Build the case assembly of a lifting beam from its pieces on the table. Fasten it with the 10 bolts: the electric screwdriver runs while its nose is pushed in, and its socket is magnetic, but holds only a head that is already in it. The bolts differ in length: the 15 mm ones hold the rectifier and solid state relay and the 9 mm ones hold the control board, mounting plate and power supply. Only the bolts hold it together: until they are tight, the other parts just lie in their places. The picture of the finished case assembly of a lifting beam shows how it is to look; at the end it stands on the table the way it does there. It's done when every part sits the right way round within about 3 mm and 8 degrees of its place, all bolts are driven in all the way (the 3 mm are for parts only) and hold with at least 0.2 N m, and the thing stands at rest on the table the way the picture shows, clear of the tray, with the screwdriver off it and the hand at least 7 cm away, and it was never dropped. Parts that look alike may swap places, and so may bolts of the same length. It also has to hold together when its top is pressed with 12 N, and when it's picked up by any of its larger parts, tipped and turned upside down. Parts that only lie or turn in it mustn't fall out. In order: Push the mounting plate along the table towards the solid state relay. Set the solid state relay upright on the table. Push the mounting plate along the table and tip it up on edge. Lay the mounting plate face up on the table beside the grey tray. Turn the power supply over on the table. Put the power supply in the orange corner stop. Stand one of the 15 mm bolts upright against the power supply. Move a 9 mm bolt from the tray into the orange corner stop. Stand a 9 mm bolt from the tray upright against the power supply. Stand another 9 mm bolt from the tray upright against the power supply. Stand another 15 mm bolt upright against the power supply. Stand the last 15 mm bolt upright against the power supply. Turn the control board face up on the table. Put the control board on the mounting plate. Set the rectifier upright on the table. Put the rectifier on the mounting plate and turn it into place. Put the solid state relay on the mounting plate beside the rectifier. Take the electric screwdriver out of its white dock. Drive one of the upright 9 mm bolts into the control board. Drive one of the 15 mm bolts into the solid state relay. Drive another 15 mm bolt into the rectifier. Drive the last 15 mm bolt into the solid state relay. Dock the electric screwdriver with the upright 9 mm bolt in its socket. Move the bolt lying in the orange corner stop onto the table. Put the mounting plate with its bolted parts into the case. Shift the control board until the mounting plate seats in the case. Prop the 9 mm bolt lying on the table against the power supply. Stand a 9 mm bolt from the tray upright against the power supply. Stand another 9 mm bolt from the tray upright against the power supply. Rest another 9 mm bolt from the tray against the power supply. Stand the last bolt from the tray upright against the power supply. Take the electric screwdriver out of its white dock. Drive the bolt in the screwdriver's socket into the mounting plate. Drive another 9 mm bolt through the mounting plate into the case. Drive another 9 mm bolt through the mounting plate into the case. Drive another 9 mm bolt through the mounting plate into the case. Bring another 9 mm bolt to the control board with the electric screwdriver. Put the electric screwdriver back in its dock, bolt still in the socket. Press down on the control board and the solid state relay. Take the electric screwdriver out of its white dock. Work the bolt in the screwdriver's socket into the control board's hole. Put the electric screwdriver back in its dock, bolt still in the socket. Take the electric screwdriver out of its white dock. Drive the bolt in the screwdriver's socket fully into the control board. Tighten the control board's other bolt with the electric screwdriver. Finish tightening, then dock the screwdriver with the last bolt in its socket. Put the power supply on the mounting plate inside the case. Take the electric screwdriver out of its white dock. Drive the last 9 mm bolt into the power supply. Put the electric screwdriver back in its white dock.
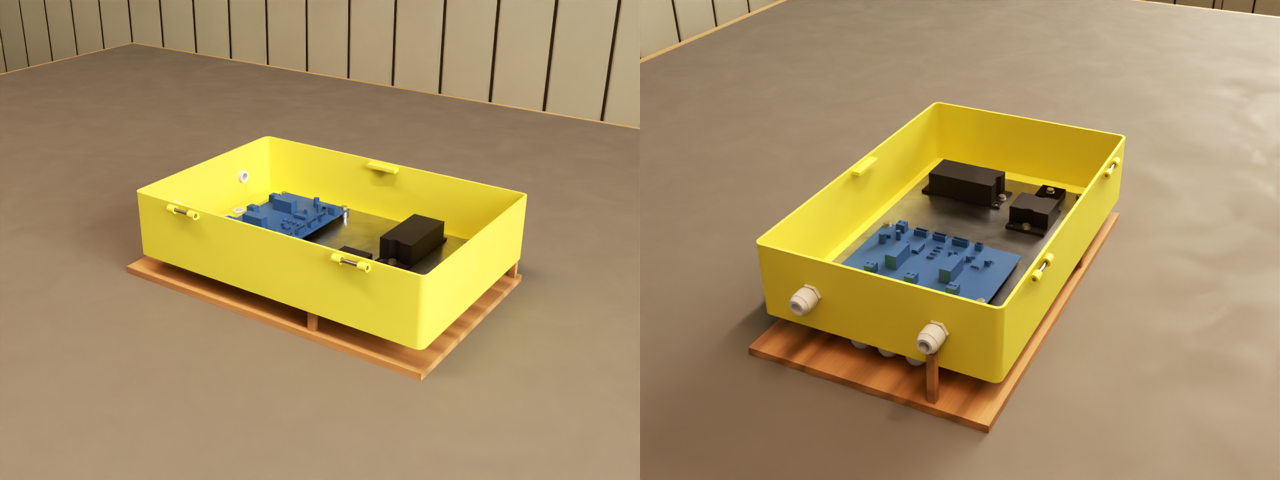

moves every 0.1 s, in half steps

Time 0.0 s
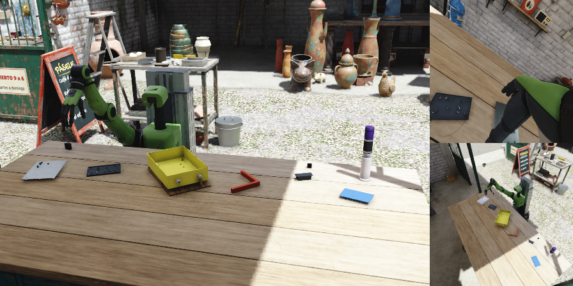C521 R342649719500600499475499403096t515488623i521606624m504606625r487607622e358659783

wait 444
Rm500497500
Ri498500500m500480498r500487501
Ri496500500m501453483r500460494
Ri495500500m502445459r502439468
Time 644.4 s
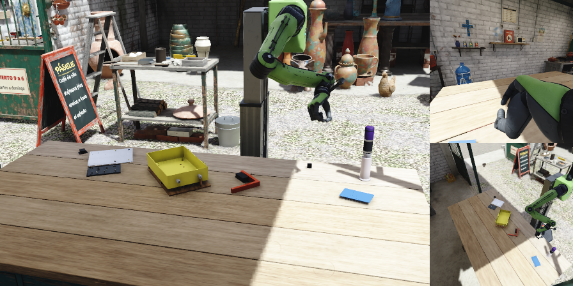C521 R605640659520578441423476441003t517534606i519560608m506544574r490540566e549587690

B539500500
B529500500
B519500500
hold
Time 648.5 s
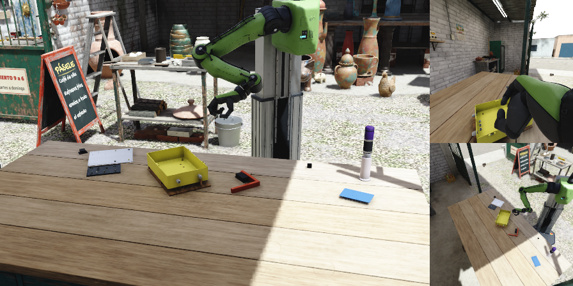C521 R499640684468578446405476521003t517534606i519560608m506544574r490540566e485587749

R476510487490518498500
R472520487488524497500
R479532488489528492500
R495546489493530486500
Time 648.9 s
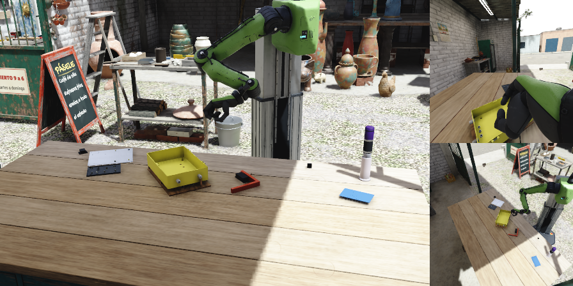C521 R493643682462575446409481538003t517534606i519560608m506544574r490540566e488593750

R519560493496528478500
R546568494498524472500
R566568495502518471500
R577566495503512470500
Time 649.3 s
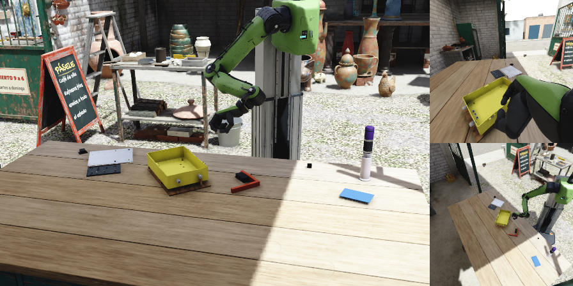C521 R501657680467581452416497553003t517534606i519560608m506544574r490540566e500610751

R584564496506510471500
R587564497509510472500
R584566496512510474500
R582570495515510475500
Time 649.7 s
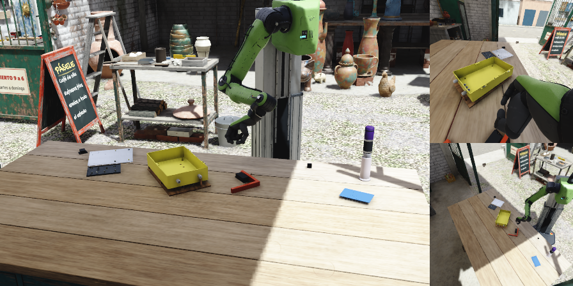C521 R518671680481589460421510560003t517534606i519560608m506544574r490540566e516622749

R574570494521512479500
R566572495525514484500
R553568495527514487500
R540562496524512491500
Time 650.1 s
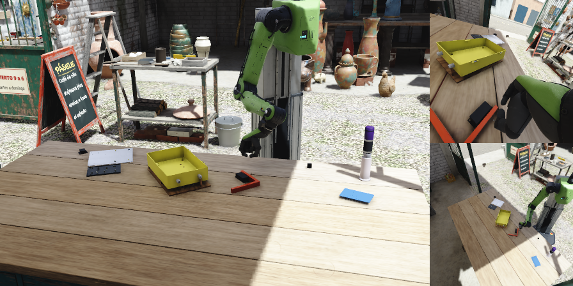C521 R532686680490597477428509569003t517534606i519560608m506544574r490540566e533629742

R528554498521510492500
R518546500515508495500
R509536500510506498500
R507526501508504498500
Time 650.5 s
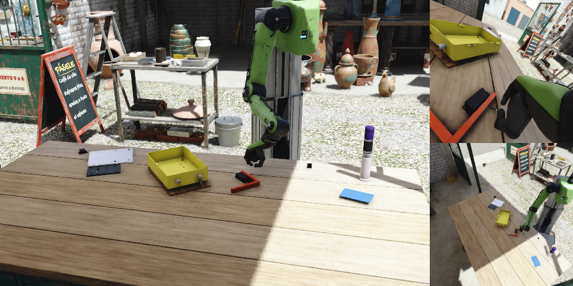C521 R536696680492599489433503574003t517534606i519560608m506544574r490540566e542629735

R504520500505502497500
R504516500
R503512501
R503504501500502500500
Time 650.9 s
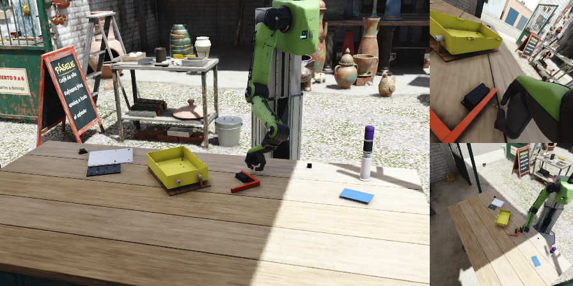C521 R537699680493599492434501575003t517534606i519560608m506544574r490540566e544628733

R500500500
R500500500
hold
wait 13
R500504500
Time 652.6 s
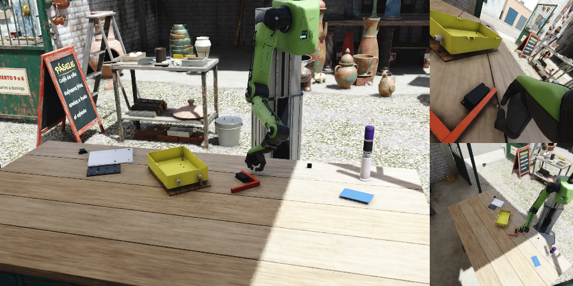C521 R537699680493599492434501575003t517534606i519560608m506544574r490540566e545628733

R494518501
R490530502499498498500
R486526504
R486514504500496500500
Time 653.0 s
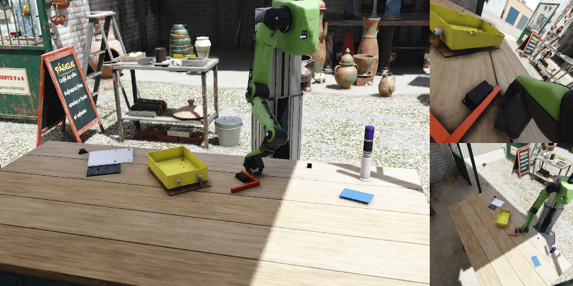C521 R535704681494599492433502575003t517534606i519560608m506544574r490540566e545628733

R486508502500496500500
R487508502500496500500
R492508502
R498508501500500500500
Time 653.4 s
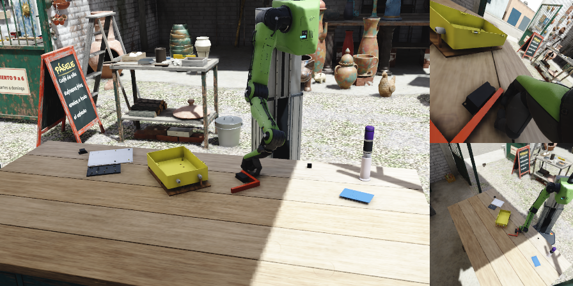C521 R533706681494599492432502573003t517534606i519560607m506544574r490540566e544628733

R500508500
R500508500
R500508500i499500501
hold
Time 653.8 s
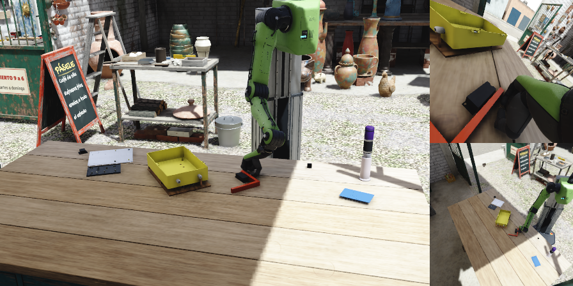C521 R533706681494599492432502573003t517534606i518560607m506544574r490540566e544628732

Ri499501502
Rt500499501
hold
Rt500501501i499500502
Rt501502499i500499500r500500499
Rt501505498i501497499m500500497r500500497
Rt501506497i501495498
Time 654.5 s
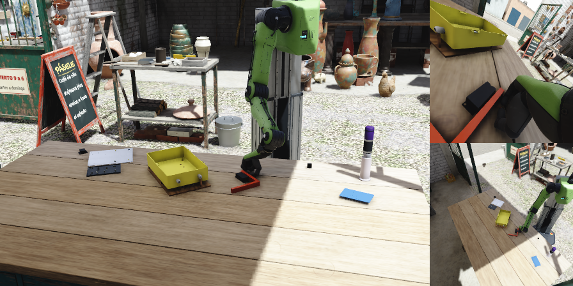C521 R533706681494599492432502573000t518536605i519559606m506544573r490540565e544628732

Rm500500497r500500497
Rt500502499m500500497r500500497
Ri500498501m500500497r500500497
Rt500500501i500499501m500500497r500500497
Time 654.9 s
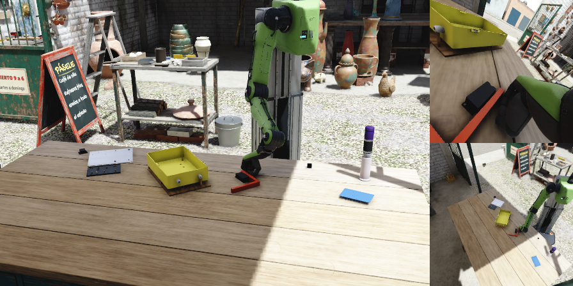C521 R533706681494599492432502573000t518540603i519555605m507544569r490540561e544628733

Rt500502501i500498501m500500497r500501497
Rt500502500i500498500m500500497
Ri500497500m500500497r500501498
Rt500502499m500500497r500501498
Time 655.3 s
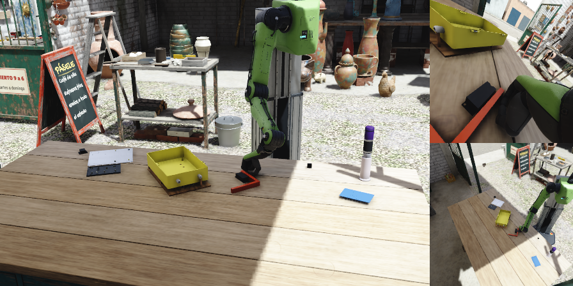C521 R533706681494599492432502573000t518541604i519555605m507544565r490541558e544628733

Rm500501498
R504506498r500501499
Rm500501499r500501499
hold
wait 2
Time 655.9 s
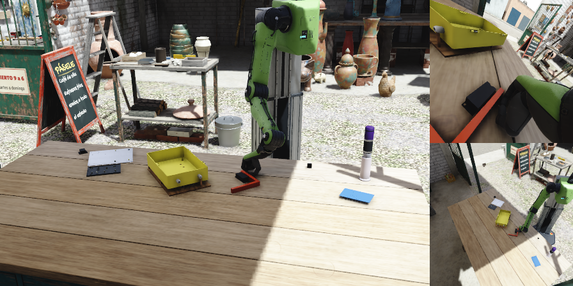C521 R533706681494599492432502573000t518541604i519555605m507545563r490543556e544628732

R504504498
hold
hold
hold
Ri501497499
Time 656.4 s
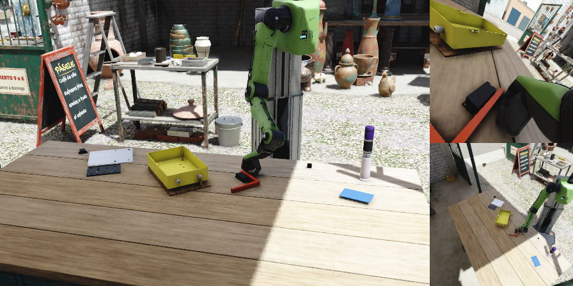C521 R533706681494599492432502573000t518541604i519555605m507545563r490543556e544628733

hold
R504502498
hold
hold
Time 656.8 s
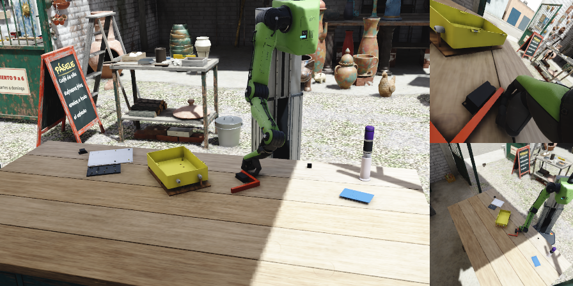C521 R533706681494599492432502573000t518541604i520555605m507545563r490543556e544628733

Rt500503499
R500500500
Ri500496499
R500500500
hold
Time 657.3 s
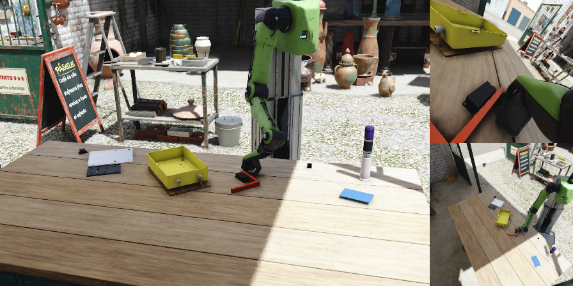C521 R533706681494599492432502573000t518541605i519554606m507545563r490543556e544628733

R500498500
R500496500
R500494500t501504498i501496498
R500492500
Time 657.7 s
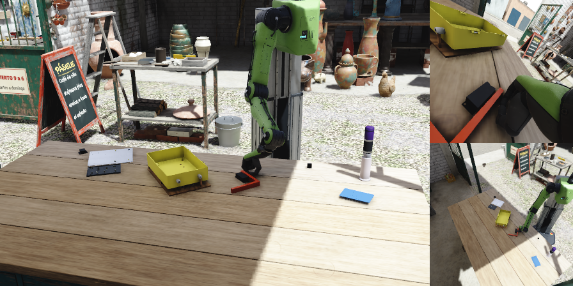C521 R533705681494599492432502573000t518541605i519554606m507545563r490543556e544628733

R501488502500498500500
R501486502
R500490500
hold
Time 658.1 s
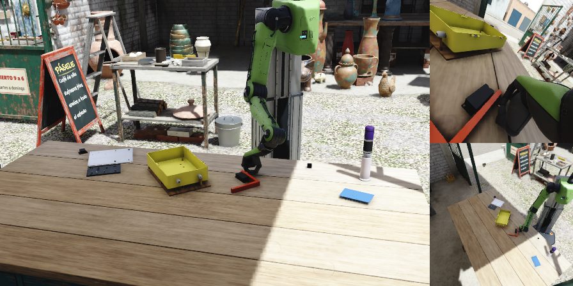C521 R533703681494599492431502572000t518541605i520554606m507545563r490543556e543628734

R500500500
R500500500500500500500
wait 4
Rt500504499
hold
hold
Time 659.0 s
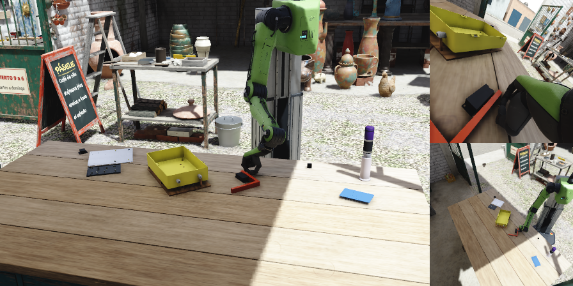C521 R533703681494599492431501572000t518541605i520554607m507545563r490543556e543628734

Ri500495498
hold
Rt501504498i501495497
hold
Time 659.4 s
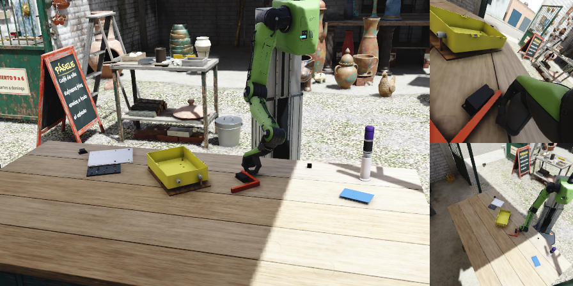C521 R533703681494599492431501572000t518541606i519554607m507545563r490543556e543628734

hold
R500494500
R498484501501500502500
R492472502499496503500
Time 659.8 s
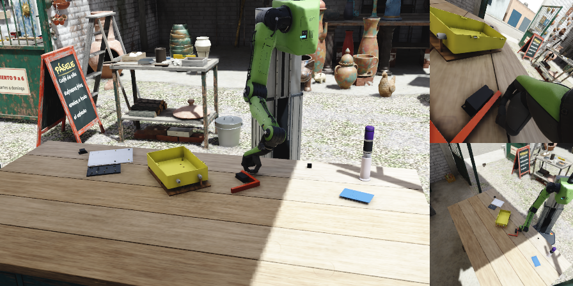C521 R533702681493599492431501572000t518541606i519554607m507545563r490543556e542628734

R482464504499490503500
R464464508499482503500
R445468510498476505500
R435474513498468505500
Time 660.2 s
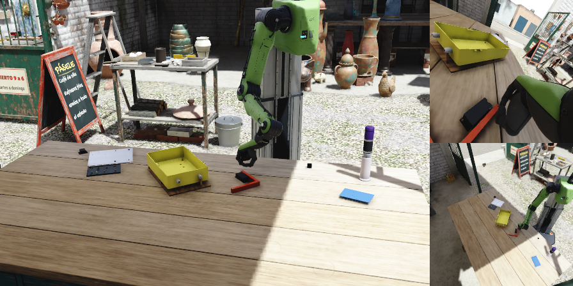C521 R526695682491599490423500564000t518541606i519554607m507545563r490543556e534628740

R433480514500464504500
R436486515500462504500
R442490512502462504500
R450492511502462504500
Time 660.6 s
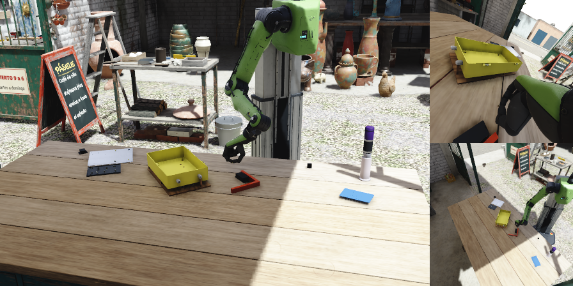C521 R513692685491599488409497541000t518541606i519554607m507545563r490543556e521625749

R457494512504464503500
R464496513504464503500
R468496513505462502500
R473498513505462502500
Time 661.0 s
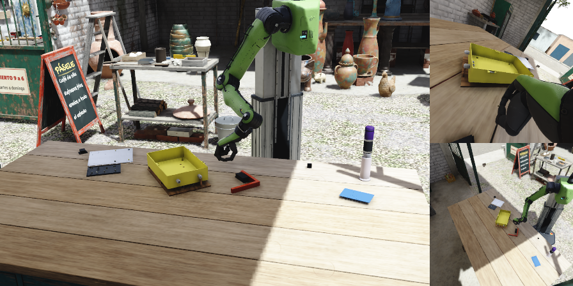C521 R505691687492599488401494516000t518541606i519554607m507545563r490543556e511620755

R477500513507462501500
R484502512507464501500
R489502514509464500500
R493502512509468500500
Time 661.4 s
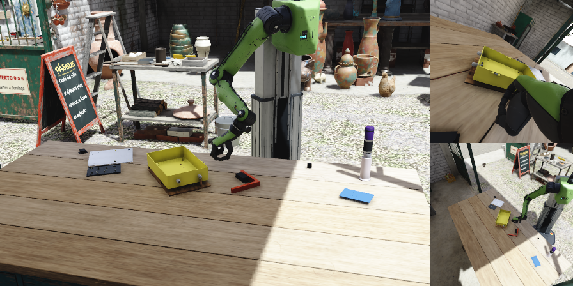C521 R501691690494600492401493489000t518541606i519554607m507545563r490543556e504615760

R496502511507472501500
R498502510506478499500
R500502509504482500500
R502502504502488499500
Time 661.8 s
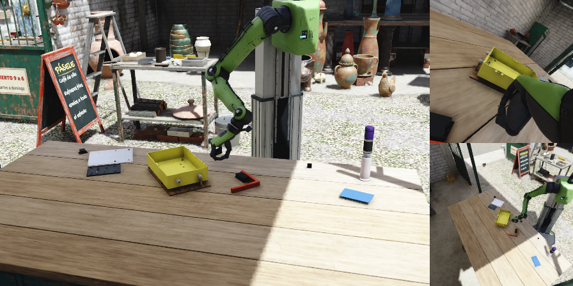C521 R501691692495600496404494472000t518541606i519554607m507545563r490543556e500612763

hold
R500500500
hold
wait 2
R504500498 B500500506
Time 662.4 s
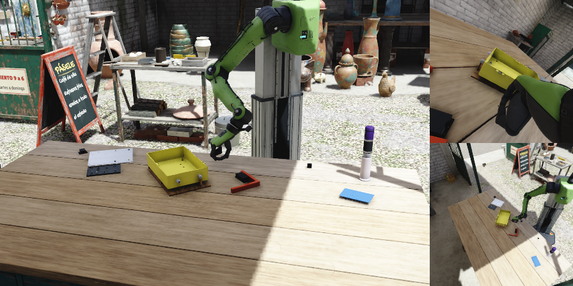C521 R501691692496600496405495469000t518541606i519554607m507545563r490543556e500611763

R513498490502496499500 B500500521
R531496472503492496500 B500500540
R547494458503488496500 B500500554
R548494462503488496500 B500500557
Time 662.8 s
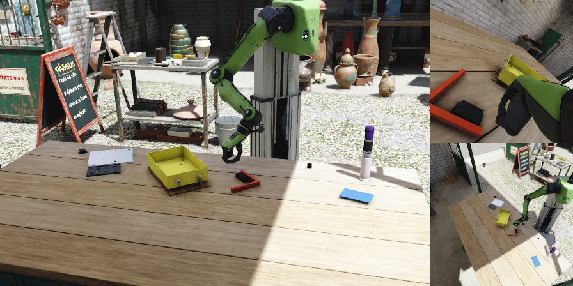C521 R517691680498600497410497456000t518541606i519554607m507545563r490543556e507614753

R532494478501492497500 B500500551
R503498501500498500500 B500500535
R470504521499506503500 B500500515
R448508531495512504500
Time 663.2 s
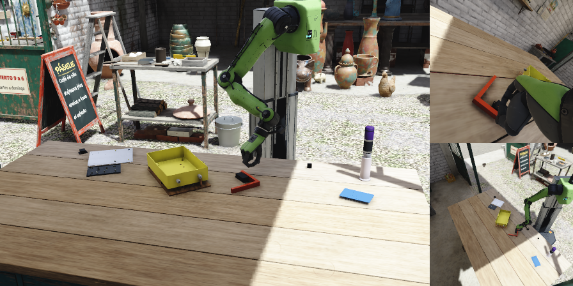C521 R533690672499600498417497445000t518541606i519554607m507545563r490543556e514614743

R448506531495512504500
R466504521497508504500
R485502510
hold
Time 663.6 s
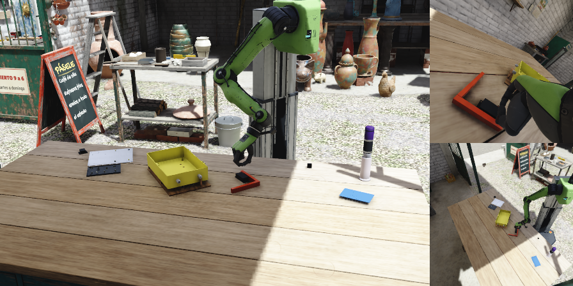C521 R524692676496600496413495451000t518541606i519554607m507545563r490543556e509611746

R498500501500502500500
hold
hold
hold
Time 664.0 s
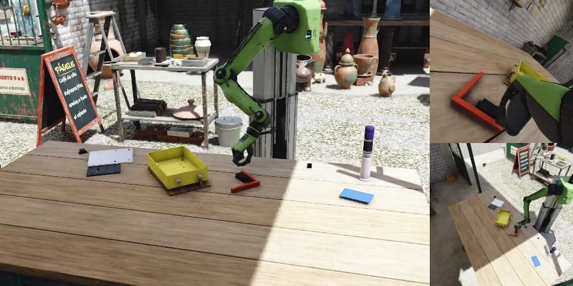C521 R524692677496600496413495451000t518541606i519554607m507545563r490543556e509611746

Ri501495497
hold
R502508499
R502522499503500496500
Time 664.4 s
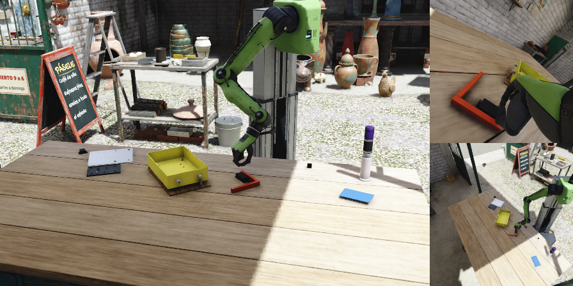C521 R524692676497600496413495451000t519541606i520554607m507545563r490543556e510612746

R502530499503500496500
R503526501503500496500
R502520499
R500518500501500497500
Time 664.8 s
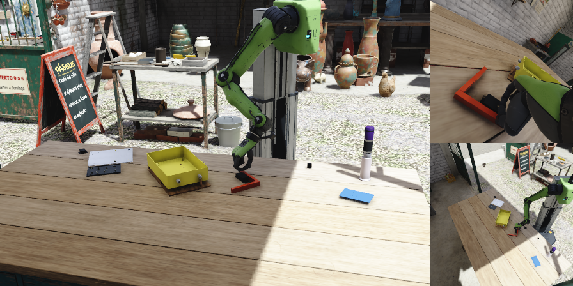C521 R525698676499600498413498451000t519541606i520554607m507545563r490543556e513614746

R500512500
hold
hold
hold
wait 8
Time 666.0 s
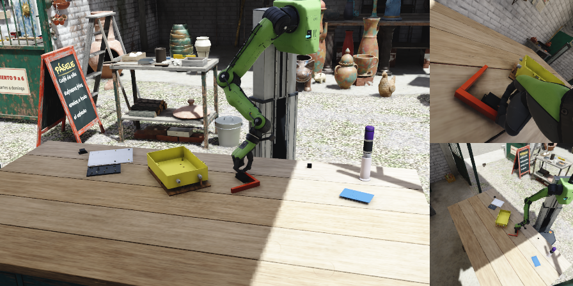C521 R525699676500600498413499451000t519541606i520554607m507545563r490543556e513615746

Ri500495496
hold
hold
hold
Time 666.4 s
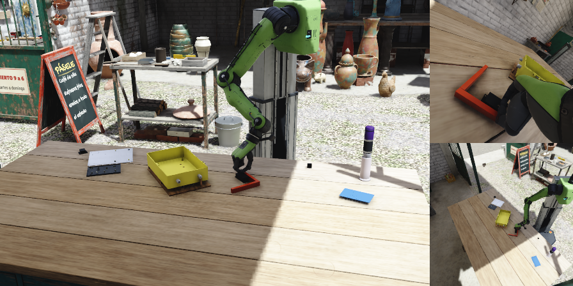C521 R525699676500600498413499451000t518541606i519554607m507545563r490543556e513615746

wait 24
R501500502
R504500505502500499500
R505500506
R504502503
R501504502
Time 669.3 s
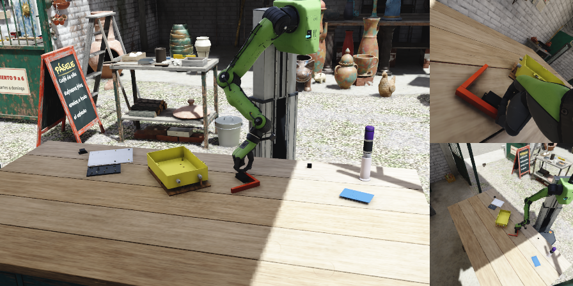C521 R525699677500600499413499451000t518541606i519554607m507545563r490543556e513615747

R502504499
R502504499
R500506500
R501506502
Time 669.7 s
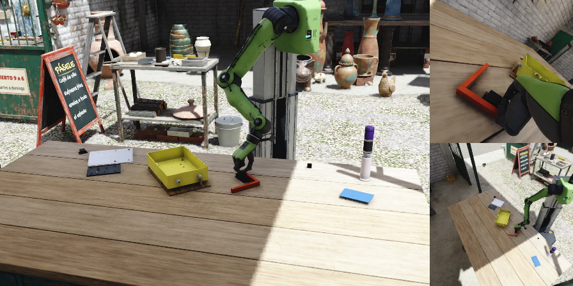C521 R526700677500600499413500451000t518541606i519554607m507545563r490543556e514616747

R501502502500500500500
R500500500
R500500500
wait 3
Ri501494496
hold
Rt500504499
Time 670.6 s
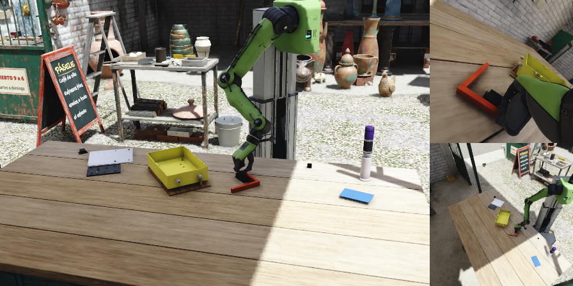C521 R526701677501600499413500451000t518541606i519554607m507545563r490543556e514616747

hold
hold
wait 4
Rt500502499i501497498
Rt500499500i500501500
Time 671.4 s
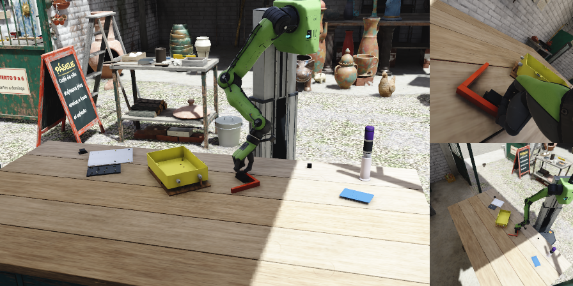C521 R526701677501600499413500451000t518541606i519554607m507545563r490543556e514616747

Rt500498500i500502500
hold
Rm500499502r500499502
Rt500499500m500499506r500499505
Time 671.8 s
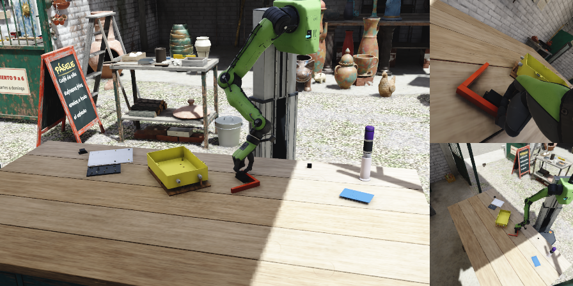C521 R526701677501600499413500451000t518539606i519556607m507544564r490542557e514616747

Rr500499506
Rt499499501m500500506r500499505
Rm500500505r500499505
Ri500500501m500500505r500499504
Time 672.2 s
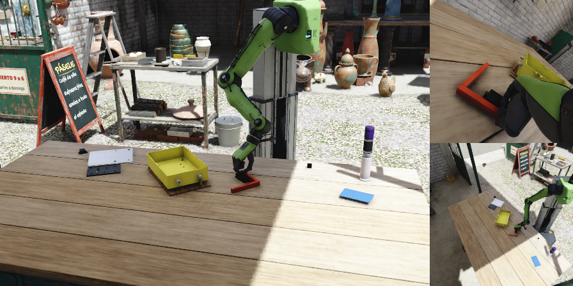C521 R526701677501600499413500451000t517538607i519556607m507544572r490541564e514616747

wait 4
Ri499500500
Rt500498500i499502500
Ri499503500
hold
